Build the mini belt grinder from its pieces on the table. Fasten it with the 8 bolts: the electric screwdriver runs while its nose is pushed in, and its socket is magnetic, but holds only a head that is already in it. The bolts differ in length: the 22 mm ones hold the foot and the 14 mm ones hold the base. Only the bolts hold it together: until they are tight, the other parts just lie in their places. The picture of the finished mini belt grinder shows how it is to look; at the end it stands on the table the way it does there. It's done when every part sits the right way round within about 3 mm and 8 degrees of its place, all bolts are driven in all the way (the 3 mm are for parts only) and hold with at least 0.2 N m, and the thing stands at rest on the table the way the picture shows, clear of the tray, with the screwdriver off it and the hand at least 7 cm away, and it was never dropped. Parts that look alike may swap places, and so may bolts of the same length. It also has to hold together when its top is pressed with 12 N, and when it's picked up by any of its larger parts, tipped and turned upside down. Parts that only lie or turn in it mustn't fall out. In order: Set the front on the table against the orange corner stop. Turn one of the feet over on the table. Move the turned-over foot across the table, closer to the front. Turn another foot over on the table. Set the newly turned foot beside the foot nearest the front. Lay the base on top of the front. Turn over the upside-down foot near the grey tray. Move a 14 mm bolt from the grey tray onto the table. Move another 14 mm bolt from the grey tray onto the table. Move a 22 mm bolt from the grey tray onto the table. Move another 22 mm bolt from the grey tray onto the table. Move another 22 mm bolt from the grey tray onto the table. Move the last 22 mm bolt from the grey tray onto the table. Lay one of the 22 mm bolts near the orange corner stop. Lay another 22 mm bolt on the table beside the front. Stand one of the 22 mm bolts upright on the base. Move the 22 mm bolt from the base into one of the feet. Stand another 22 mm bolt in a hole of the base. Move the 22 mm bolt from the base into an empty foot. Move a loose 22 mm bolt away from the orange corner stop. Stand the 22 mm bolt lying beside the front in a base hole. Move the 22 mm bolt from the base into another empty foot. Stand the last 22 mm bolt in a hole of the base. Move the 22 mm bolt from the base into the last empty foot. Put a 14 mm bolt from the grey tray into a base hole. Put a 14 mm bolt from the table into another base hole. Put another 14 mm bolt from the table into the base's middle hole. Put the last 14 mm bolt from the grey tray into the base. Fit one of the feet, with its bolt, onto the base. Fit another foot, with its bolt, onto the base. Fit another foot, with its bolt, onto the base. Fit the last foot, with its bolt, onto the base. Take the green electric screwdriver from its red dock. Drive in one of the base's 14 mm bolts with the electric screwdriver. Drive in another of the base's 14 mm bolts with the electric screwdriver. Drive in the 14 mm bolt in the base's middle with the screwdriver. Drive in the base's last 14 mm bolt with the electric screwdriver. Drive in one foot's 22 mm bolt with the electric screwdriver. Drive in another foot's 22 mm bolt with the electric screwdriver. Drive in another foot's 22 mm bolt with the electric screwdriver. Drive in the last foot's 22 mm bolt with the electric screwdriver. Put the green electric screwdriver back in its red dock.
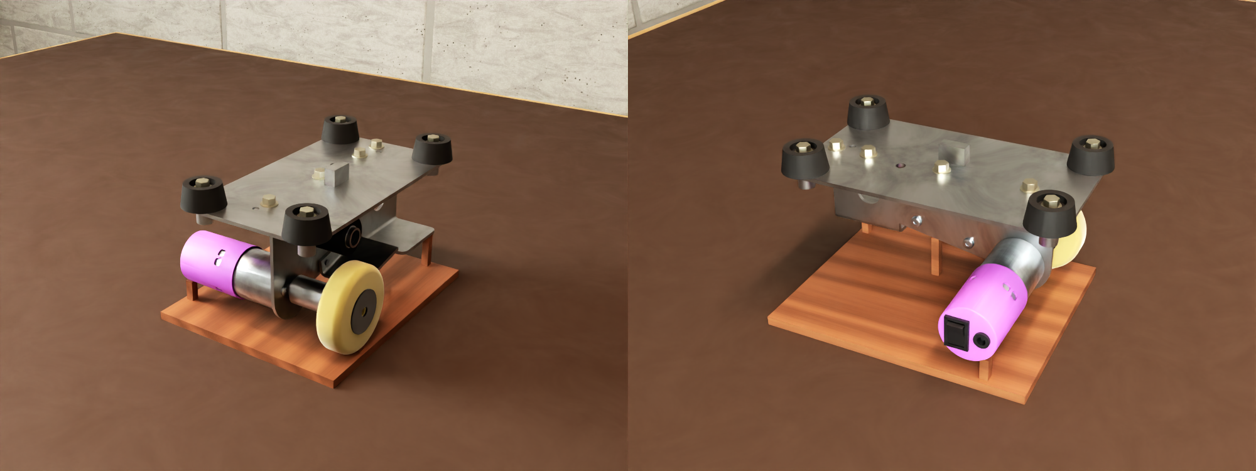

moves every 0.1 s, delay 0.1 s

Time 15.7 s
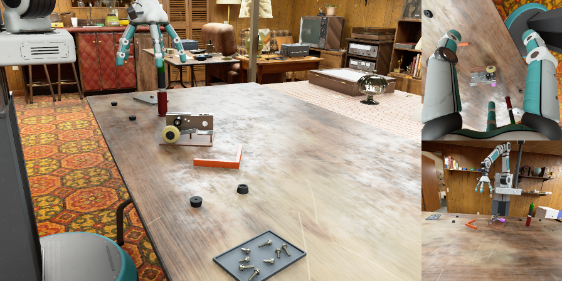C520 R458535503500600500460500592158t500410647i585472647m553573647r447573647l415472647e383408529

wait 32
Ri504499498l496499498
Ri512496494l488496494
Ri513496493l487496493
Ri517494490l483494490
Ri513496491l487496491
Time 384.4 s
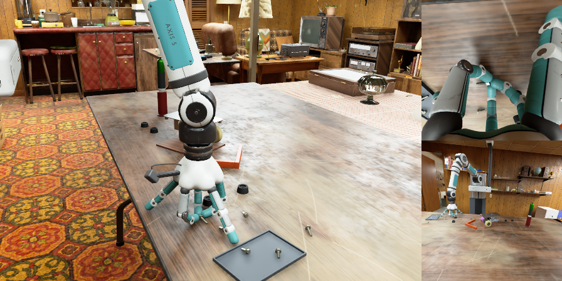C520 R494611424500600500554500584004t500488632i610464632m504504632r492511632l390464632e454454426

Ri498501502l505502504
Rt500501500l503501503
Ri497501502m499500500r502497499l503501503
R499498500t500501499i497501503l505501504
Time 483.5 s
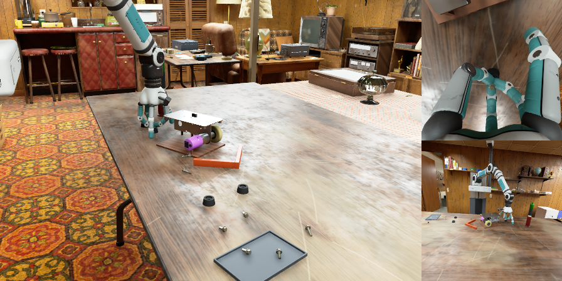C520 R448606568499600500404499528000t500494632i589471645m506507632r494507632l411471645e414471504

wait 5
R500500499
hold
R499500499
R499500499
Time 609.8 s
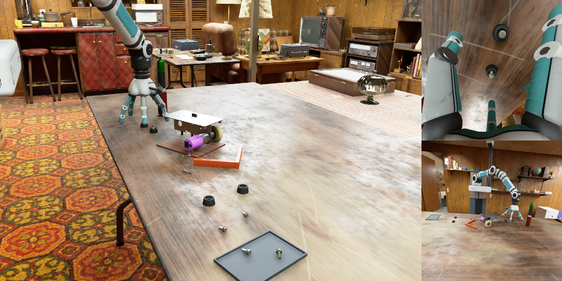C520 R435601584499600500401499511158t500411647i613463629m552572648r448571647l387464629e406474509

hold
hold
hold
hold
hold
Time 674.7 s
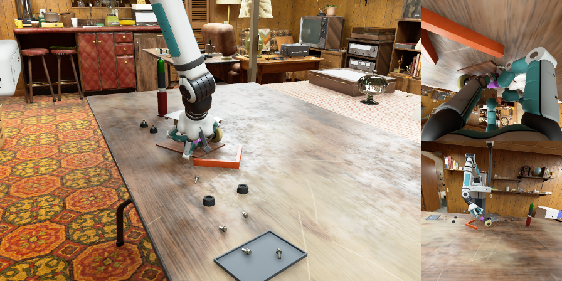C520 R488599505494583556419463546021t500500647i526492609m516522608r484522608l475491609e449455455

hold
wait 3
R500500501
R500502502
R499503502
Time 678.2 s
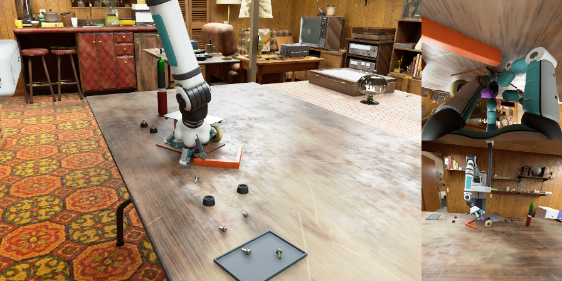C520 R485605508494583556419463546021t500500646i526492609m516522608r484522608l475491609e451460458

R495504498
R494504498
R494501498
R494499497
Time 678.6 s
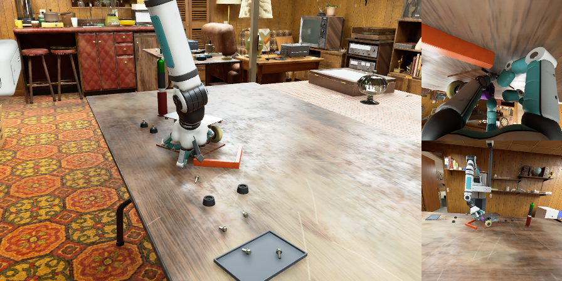C520 R483606507494583556419463546020t500500646i526492609m516522608r484522608l475491609e451460458

R494499497
R495499497
R495500497
R495500497
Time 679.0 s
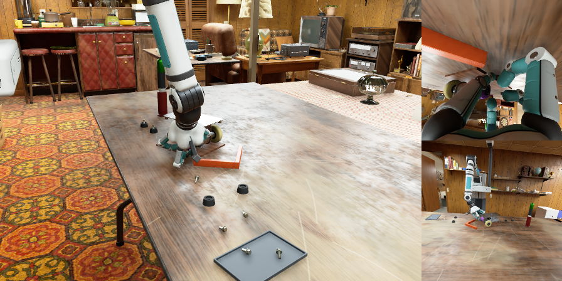C520 R481606506494583556419463546020t500500646i526492609m516522608r484522608l475491609e450459458

R495500497
R495499497
R495499497
R495498496
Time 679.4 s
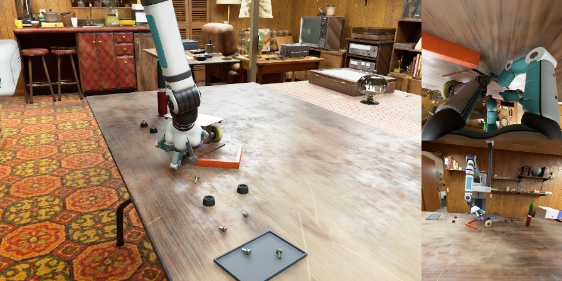C520 R479606505494583556419463546020t500500646i526492609m516522608r484522608l475491609e450458458

R494499496
R494499496
R495499496
R495499495
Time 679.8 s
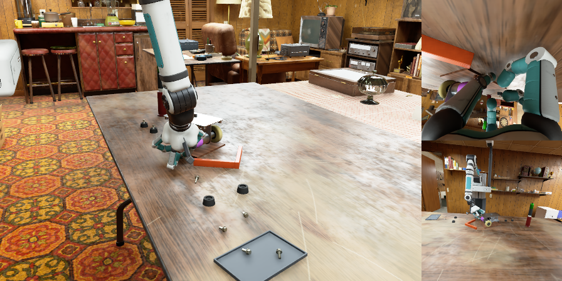C520 R477606504494583556419463546020t500500646i526492609m516522608r484522608l475491609e450458457

R494500496
R494500496
R495500496
R495500496
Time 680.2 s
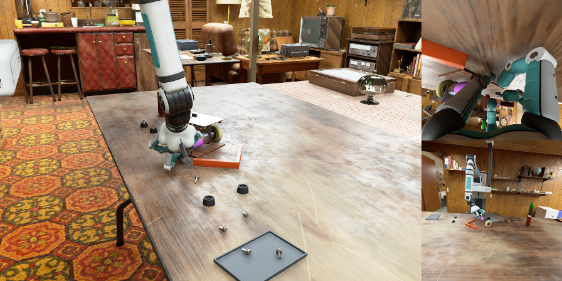C520 R475606502494583556419463546020t500500646i526492609m516522608r484522608l475491609e450457457

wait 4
R499499499
hold
hold
hold
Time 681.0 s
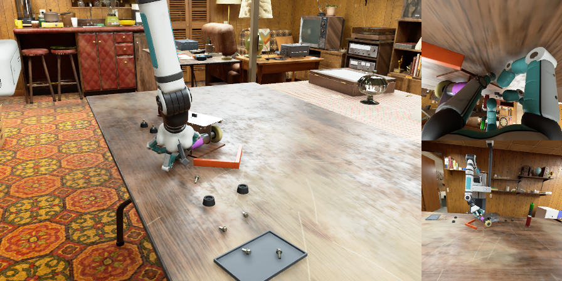C520 R474607502494583556419463546020t500500646i526492609m516522608r484522608l475491609e450457456

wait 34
R500498499
R499493497
R499486496
R499478495
R497474495
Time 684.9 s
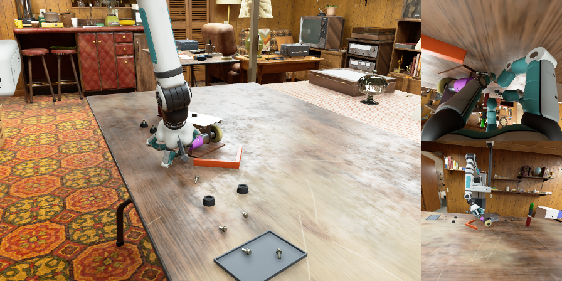C520 R474603501494583556419463546020t500500646i526492609m516522608r484522608l475491609e449454456

R496470495
R495470496
R497475496
R499483497
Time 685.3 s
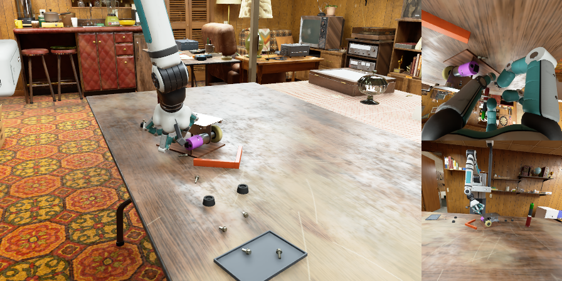C520 R472591499494583556419463546020t500500646i526492609m516522608r484522608l475491609e443444453

R500492498
R500497499
hold
hold
hold
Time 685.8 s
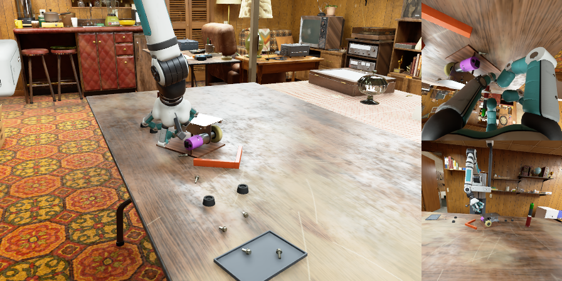C520 R472588499494583556419463546020t500500646i526492609m516522608r484522608l475491609e441441451

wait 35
R499499499500497499500
R499498499500492496500
R500497500500484492500
R500497501500475489500
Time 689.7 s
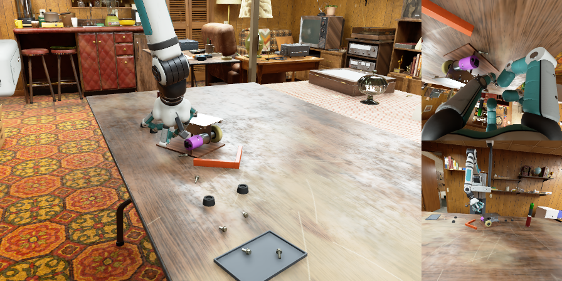C520 R472587499493583555414466539020t500500646i526492609m516522608r484522608l475491609e441441452

R500496501500467486500
R499496501501462483500
R499495501501459481500
R499495501500459482500
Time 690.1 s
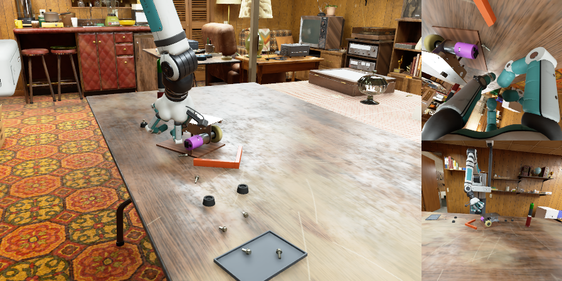C520 R472586499485585550401488491020t500500646i526492609m516522608r484522608l475491609e440440452

R499495502500458483500
R499495502501457484500
R499494502501457485500
R499495502501457485500
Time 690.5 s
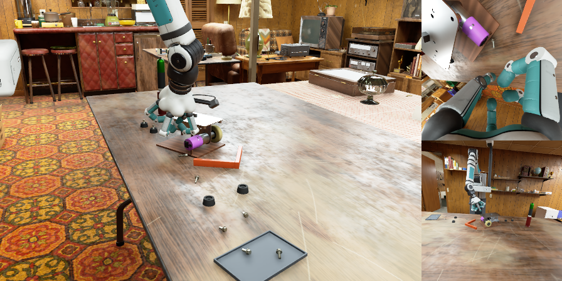C520 R472584500478589539426511434020t500500646i526492609m516522608r484522608l475491609e439440455

R499495502501457485500
R498495502501457486500
R499495502501457488500
R498496503500456489500
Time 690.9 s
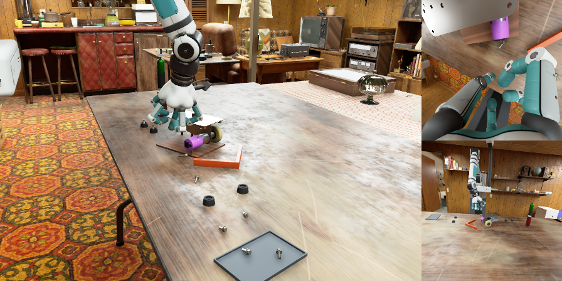C520 R471583501477594526484523404020t500500646i526492609m516522608r484522608l475491609e436438459

R497497503499456490500
R498497503499456491500
R498497502499455492500
R497497502499455492500
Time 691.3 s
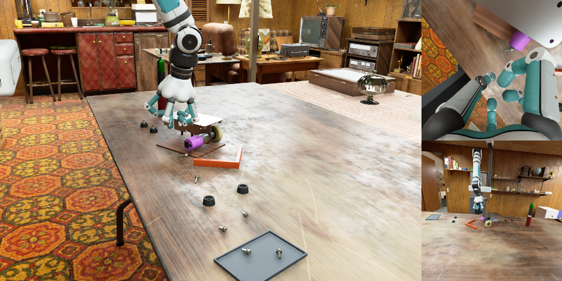C520 R470582502479597510550520416020t500500646i526492609m516522608r484522608l475491609e433438464

R498498503498455493500
R498498504497455495500
R498498504496455497500
R497499504496455497500
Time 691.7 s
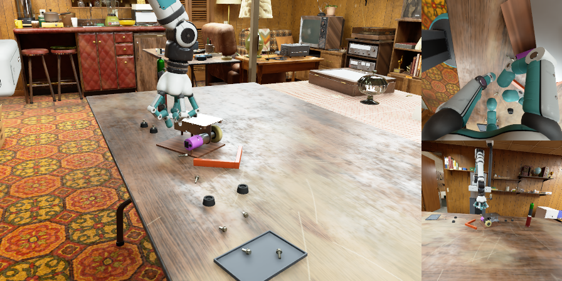C520 R470581504486599495593512466020t500500646i526492609m516522608r484522608l475491609e430438469

R497499504495455498500
R496500503495455498500
R497501503494455499500
R498501502492456501500
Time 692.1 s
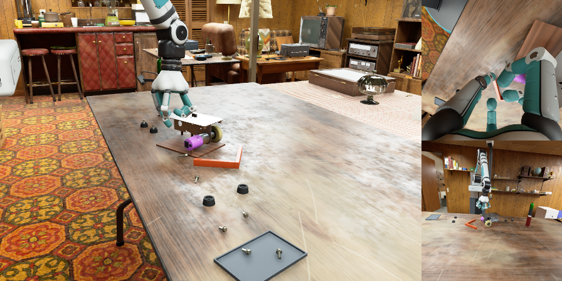C520 R469582505497598482594509532020t500500646i526492609m516522608r484522608l475491609e426438474

R498501501490456502500
R498502501490456503500
R498502501489456503500
R498503501489456503500
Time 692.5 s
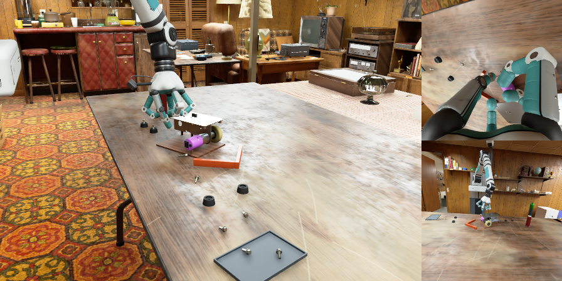C520 R469582506510595470555520581020t500500646i526492609m516522608r484522608l475491609e422440479

R497503501488457504500
R497503500486457505500
R498503500484458505500
R499504500484458506500
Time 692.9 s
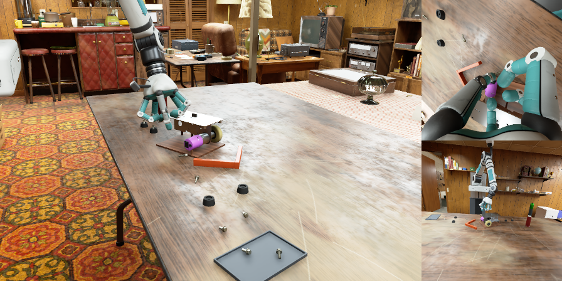C520 R469584506526589464494539592020t500500646i526492609m516522608r484522608l475491609e419442484

R499504500483458506500
R498504499483459506500
R497503499482459506500
R498503499480460506500
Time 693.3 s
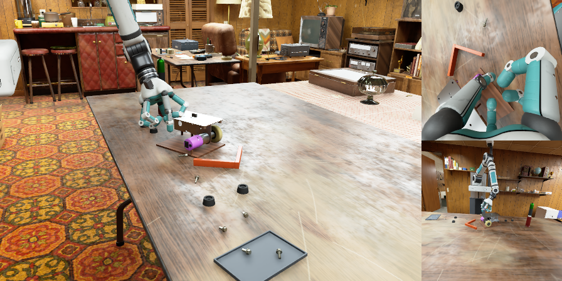C520 R469586506539584462446555564020t500500646i526492609m516522608r484522608l475491609e416444489

R497504499479460506500
R498504500478461507500
R498504500478461507500
R498504499478461506500
